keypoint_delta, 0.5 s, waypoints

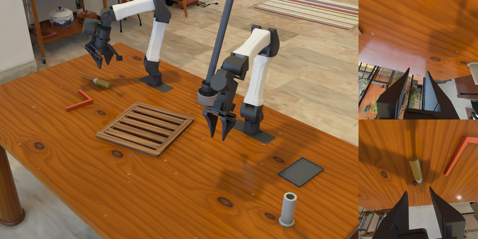R -373 902 1920, -32 92 23, -58 0 -81, 52. L 124 878 1275, -31 81 -49, 85 0 -53, 40. Camera 1026, -1 54 84, 100 2 0

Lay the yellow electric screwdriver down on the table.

done
